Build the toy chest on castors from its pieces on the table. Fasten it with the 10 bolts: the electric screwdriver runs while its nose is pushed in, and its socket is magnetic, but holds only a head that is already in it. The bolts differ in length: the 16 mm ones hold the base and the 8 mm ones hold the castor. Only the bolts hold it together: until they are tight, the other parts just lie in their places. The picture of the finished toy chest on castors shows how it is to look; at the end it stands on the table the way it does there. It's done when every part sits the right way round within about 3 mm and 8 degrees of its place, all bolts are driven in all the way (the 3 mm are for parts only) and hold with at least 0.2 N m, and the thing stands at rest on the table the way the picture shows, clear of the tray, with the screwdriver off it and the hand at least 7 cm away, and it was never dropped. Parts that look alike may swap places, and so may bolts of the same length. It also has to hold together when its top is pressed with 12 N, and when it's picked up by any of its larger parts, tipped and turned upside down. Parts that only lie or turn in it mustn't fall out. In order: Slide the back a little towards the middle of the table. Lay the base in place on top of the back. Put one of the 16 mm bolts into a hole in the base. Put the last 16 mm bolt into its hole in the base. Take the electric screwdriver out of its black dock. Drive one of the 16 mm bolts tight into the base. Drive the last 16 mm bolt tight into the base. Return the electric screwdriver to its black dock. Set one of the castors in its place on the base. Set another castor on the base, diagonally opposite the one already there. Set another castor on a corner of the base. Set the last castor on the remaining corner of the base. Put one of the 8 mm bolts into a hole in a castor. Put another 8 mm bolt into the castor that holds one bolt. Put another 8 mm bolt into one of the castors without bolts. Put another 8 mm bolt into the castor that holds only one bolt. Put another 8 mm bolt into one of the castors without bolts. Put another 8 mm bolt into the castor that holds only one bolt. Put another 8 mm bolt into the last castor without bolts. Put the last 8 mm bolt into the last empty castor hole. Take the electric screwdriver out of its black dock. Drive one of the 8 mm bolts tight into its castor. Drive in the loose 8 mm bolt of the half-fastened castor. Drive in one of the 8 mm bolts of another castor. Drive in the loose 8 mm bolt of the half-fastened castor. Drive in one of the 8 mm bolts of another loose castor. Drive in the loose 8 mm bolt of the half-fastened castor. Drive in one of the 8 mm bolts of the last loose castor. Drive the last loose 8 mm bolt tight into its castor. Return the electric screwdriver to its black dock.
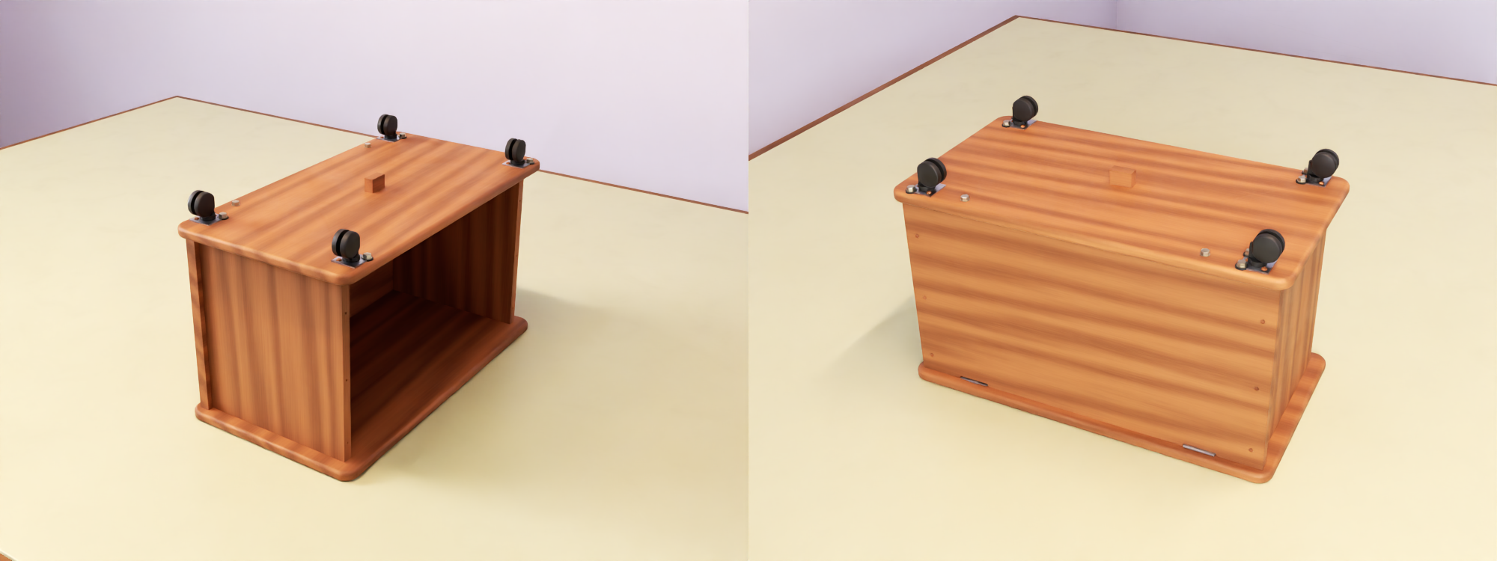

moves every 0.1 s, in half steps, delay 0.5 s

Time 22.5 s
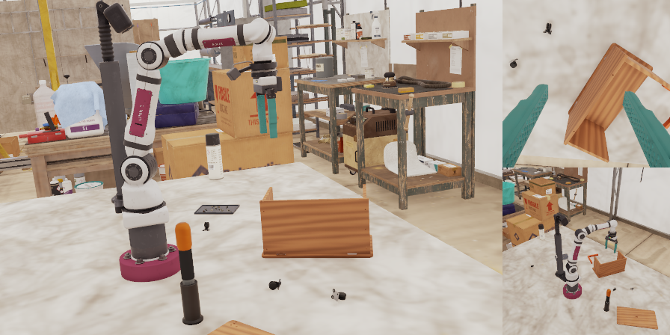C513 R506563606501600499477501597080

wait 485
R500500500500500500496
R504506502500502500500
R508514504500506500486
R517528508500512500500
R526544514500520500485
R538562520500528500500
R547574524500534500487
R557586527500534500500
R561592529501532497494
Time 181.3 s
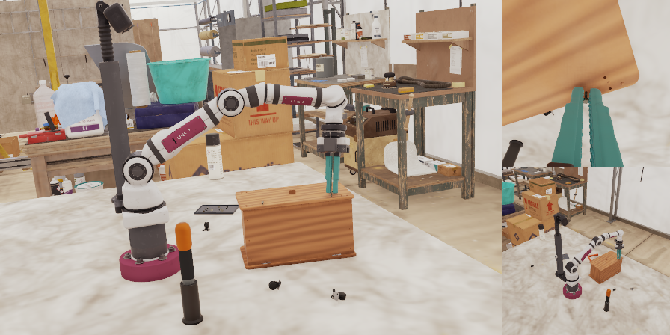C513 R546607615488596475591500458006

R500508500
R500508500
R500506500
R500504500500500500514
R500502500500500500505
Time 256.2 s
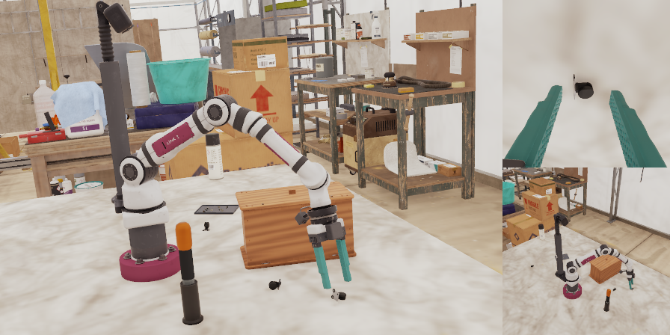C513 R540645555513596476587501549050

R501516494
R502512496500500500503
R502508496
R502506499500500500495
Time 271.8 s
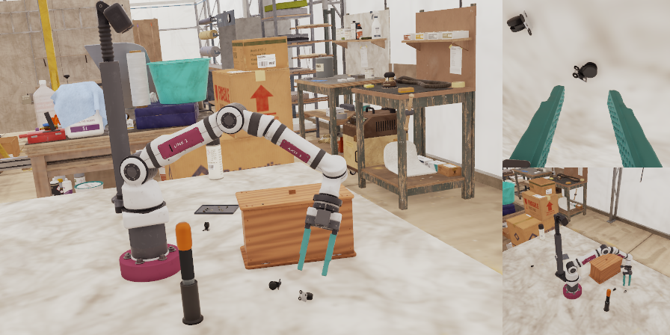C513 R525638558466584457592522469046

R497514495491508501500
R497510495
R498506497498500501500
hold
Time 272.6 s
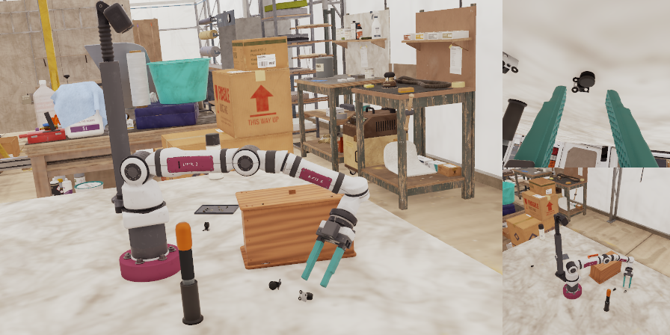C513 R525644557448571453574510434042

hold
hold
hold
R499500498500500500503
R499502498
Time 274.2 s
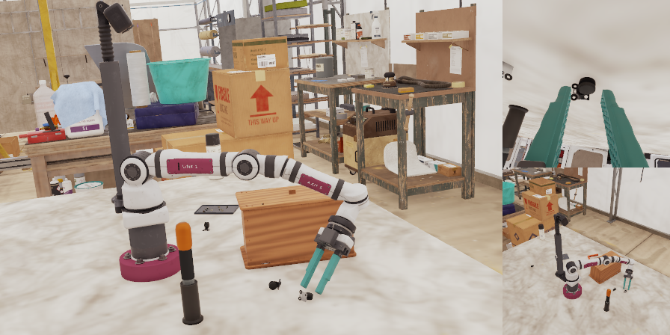C513 R522647555446571455571510431032

hold
R500500500
hold
R500500500500500500470
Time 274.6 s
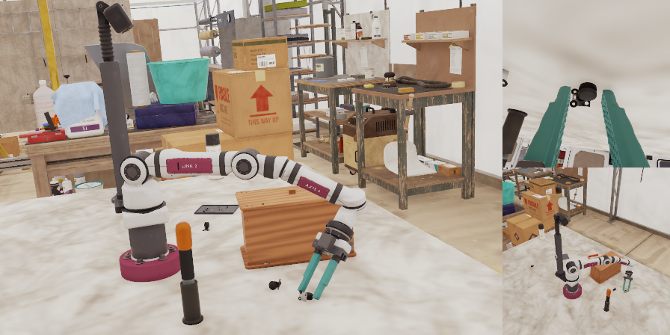C513 R521650554446571455571510430035

hold
hold
hold
hold
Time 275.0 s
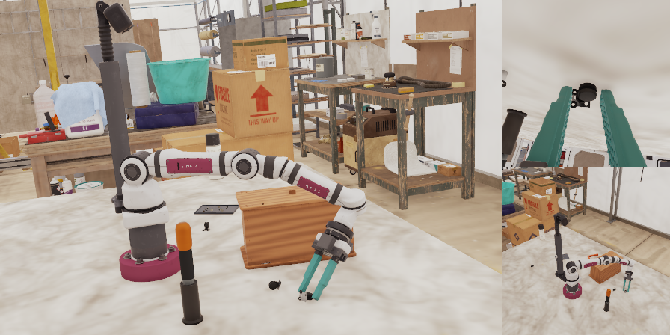C513 R520650554446571455571510430030

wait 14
R500496500
R500490500
R498480501504500499500
R496472505507500500500
R489464512516498499500
R483460521526496499500
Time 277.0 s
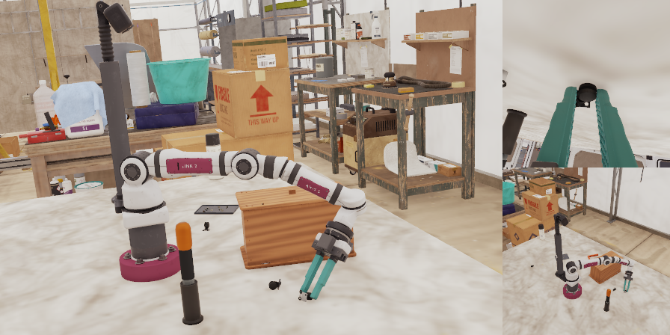C513 R520650554446571455571510430020

R478456532538494496500
R474452540548492496500
R468450546556490494500
R464452551560490493500
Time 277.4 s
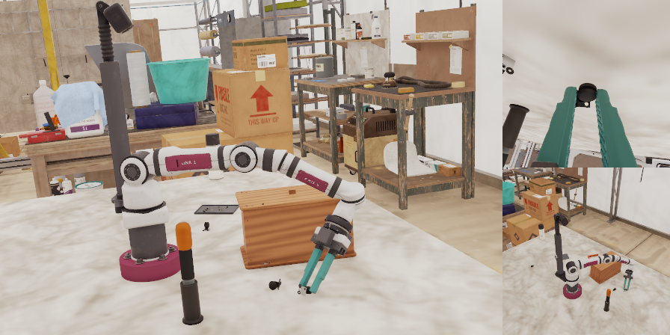C513 R520646555446573457571512431020

R465452552563488489500
R465452552563486486500
R467450551564486484500
R467448551561486483500
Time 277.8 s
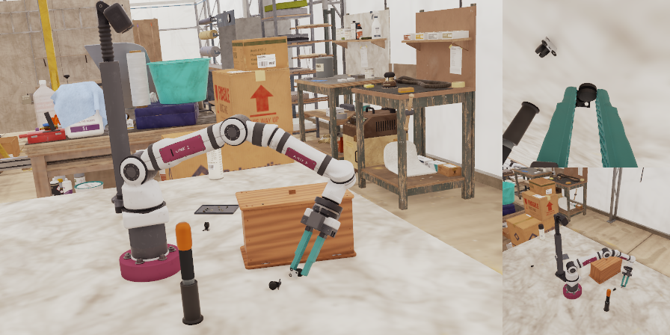C513 R515637562451584477576528441020

R465446552561486480500
R464446553561486476500
R465444552560488474500
R467442551559488473500
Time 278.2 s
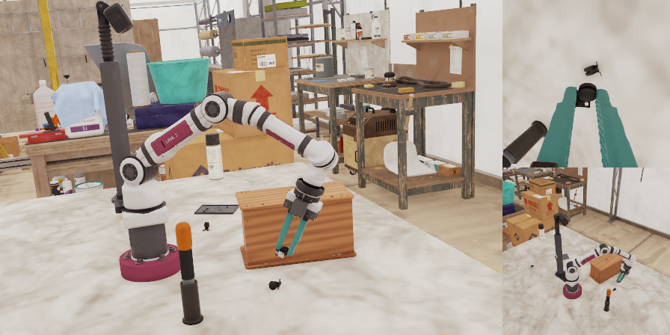C513 R508627573459591510584542465020

R467442548558490471500
R469446547554492469500
R472460541546492471500
R476474533538494477500
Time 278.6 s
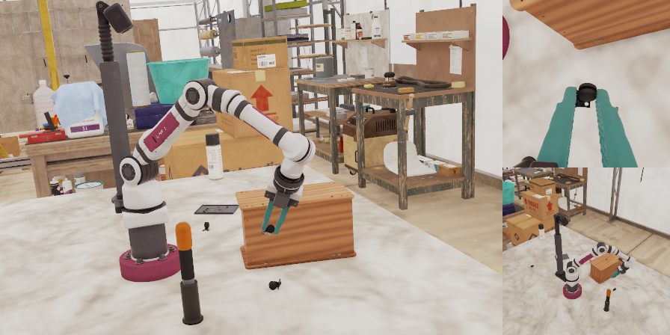C513 R501617584471585544593537490020

R482486524529496483500
R488496515521498488500
R494504509
R498510504
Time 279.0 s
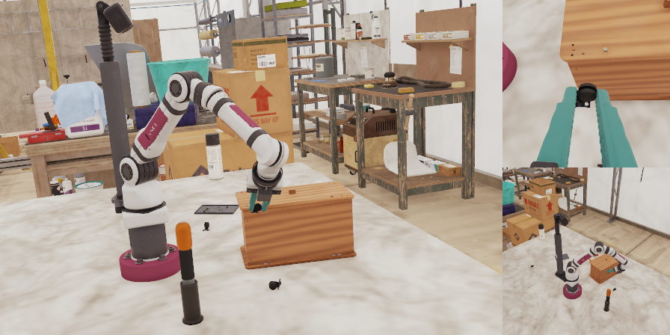C513 R495605595484568572598516507020

hold
hold
hold
R500500500
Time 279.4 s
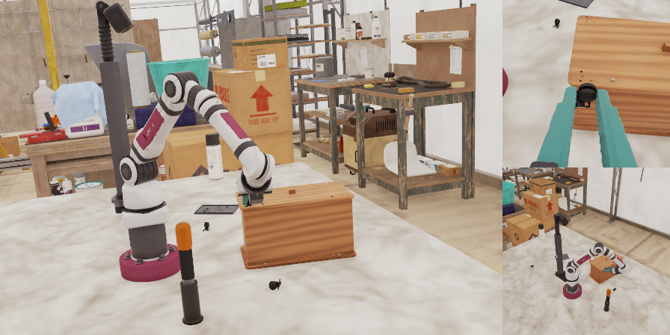C513 R492603599489555583599503511020

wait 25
R501500502502500499500
R501500504
R501500509
R501498516
R500498522
R500498524
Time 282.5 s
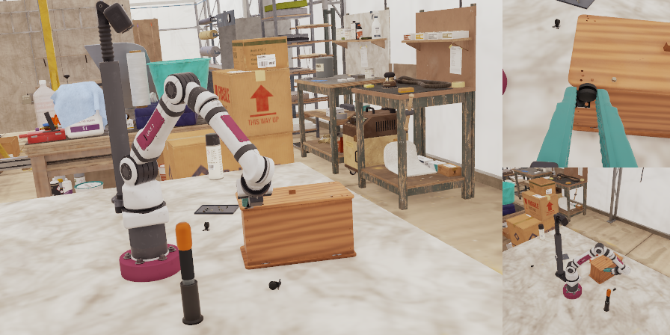C513 R492604600489555583599503511020

R501500526
R501500526501502502500
R500500522
R500502517
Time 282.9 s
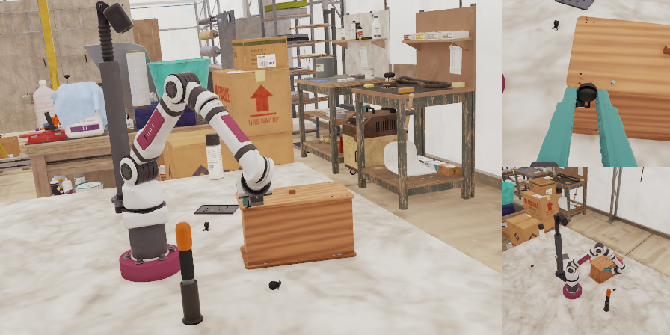C513 R492604602489554583599503511020

R501504512502500499500
R501504509
R501506504
R501508502
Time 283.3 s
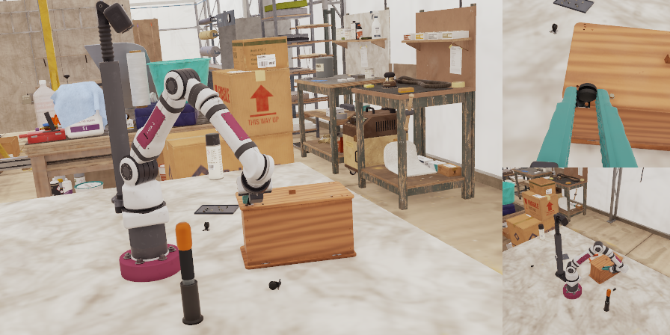C513 R492604607489554583599503511020

R500506500
R500504500
R500504500
hold
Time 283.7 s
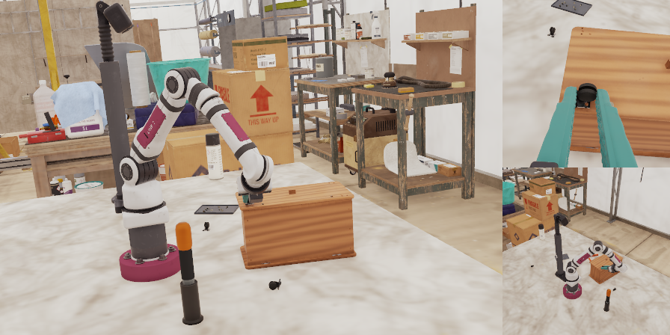C513 R492604610489553584599503511020

hold
hold
hold
hold
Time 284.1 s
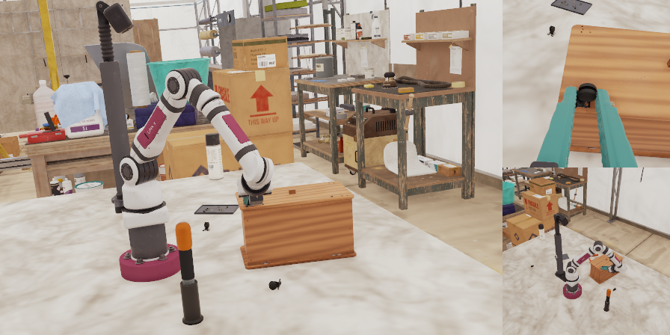C513 R492606610489553584599503511020

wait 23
R500500500
hold
R500498500500500500515
R500498500500500500510
hold
hold
hold
hold
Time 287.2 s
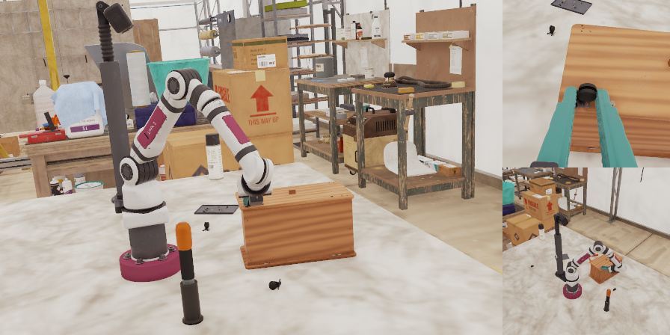C513 R492606610489553584599503511020

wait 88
R500498500
R501494497
R500486493
R501478487
R503470483498506501500
R505466482496512501500
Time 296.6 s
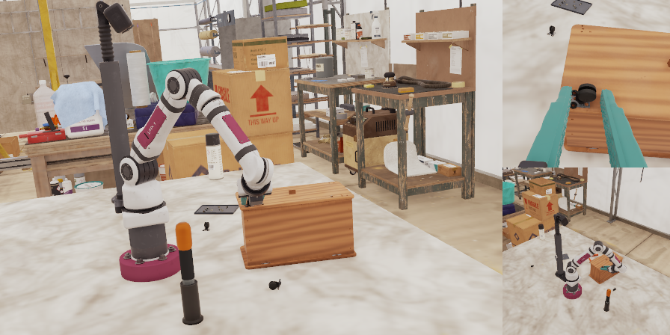C513 R492606610489553584599503511030

R507466481496524501500
R507468478494534499505
R506476477493546500500
R505484472492554498500
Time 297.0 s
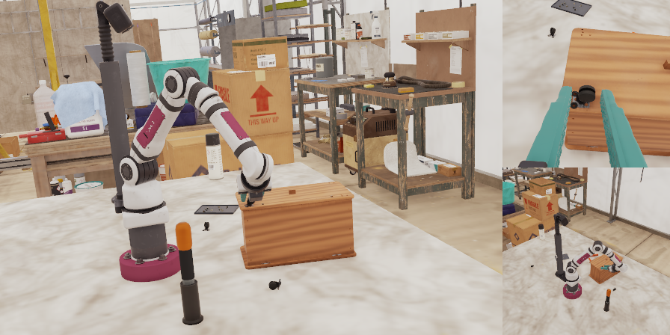C513 R492602608490554584599503510030

R504498466492560498500
R502510460494564499500
R500526454498566497500
R499542448501564494500
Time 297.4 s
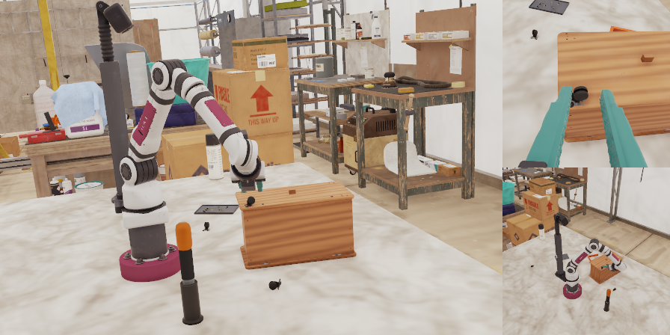C513 R494596604506557582599503490033

R498560446503562493503
R498576446503560491500
R495588450505556489500
R491596455506550491496
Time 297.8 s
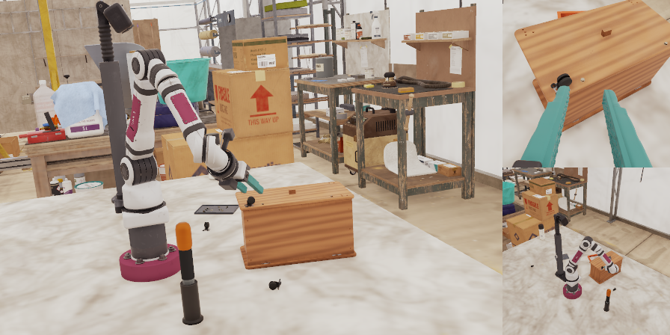C513 R495596596541560569586500448035

R490604461506546491500
R492606467506542491500
R498604472504536492500
R503596476504528492500
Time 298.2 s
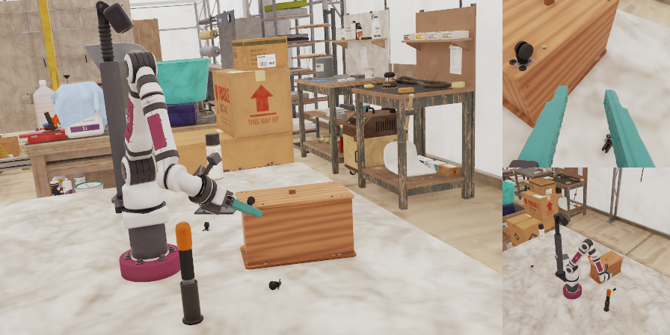C513 R495609585571554546555498417038

R508582483503522493500
R508564487502518496500
R509542492501512497500
R509522496
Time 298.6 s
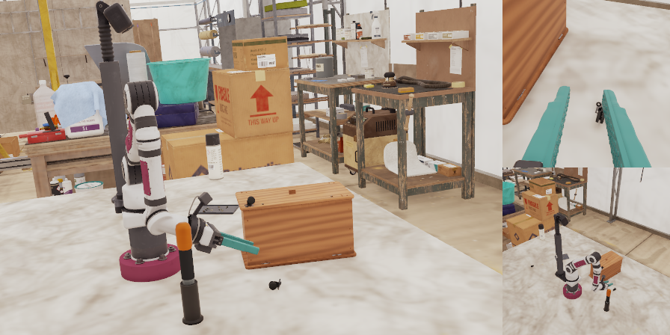C513 R493630577586545524527501404034

R507510500
hold
hold
hold
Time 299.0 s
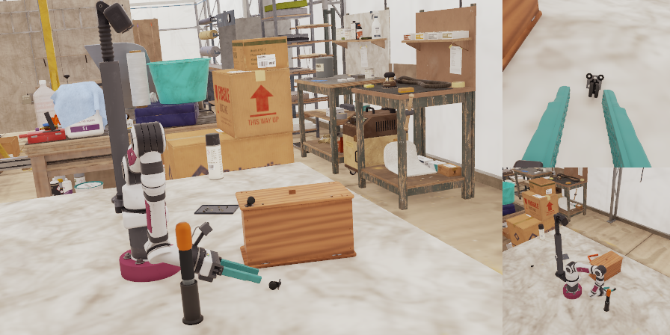C513 R495645574591540512512503401034

hold
hold
hold
hold
hold
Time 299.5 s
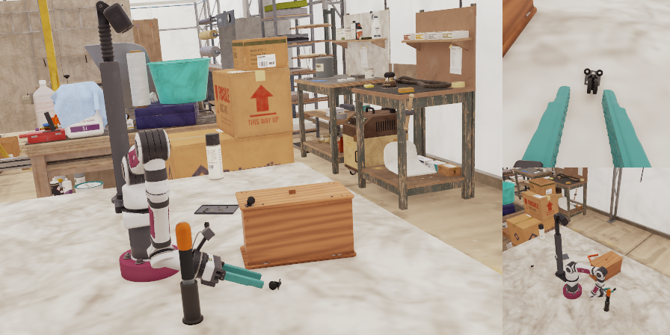C513 R496647574591540511511503401034

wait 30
R502500499500500500503
R503500498500502500500
R506502498500502500494
R511504498500502500500
R514506495500502500487
R517508493
R518508495500502500500
R519508497
R516506499
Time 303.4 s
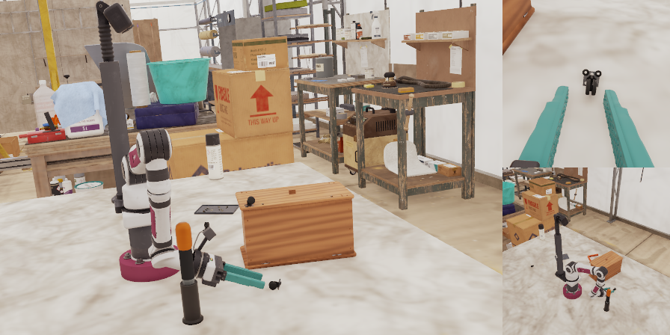C513 R497647573591540510510503401032

R513504501
R508504502500502500503
R506504501
R503502501500500500496
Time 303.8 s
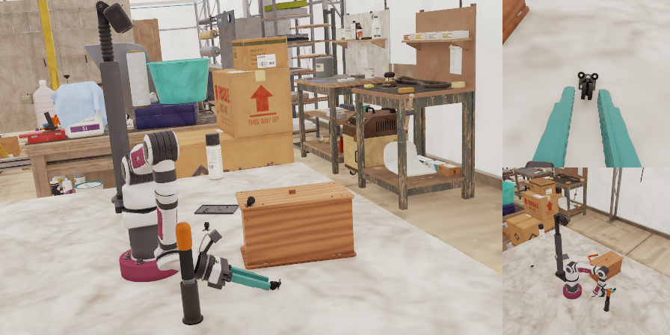C513 R501649572591540509509503400024

R502500499
hold
hold
R500500500500500500477
